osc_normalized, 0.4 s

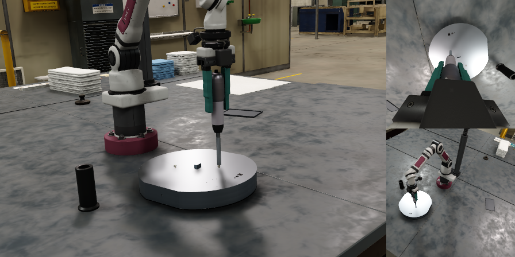R 438 -35 204, -2 1 -100, -17 -99 0, 35. Camera 1169 -741 435, -73 63 -27, 66 75 -5

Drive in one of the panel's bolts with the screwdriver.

[0.000, 0.000, -0.014, 0.000, 0.000, 0.000, 0.37]
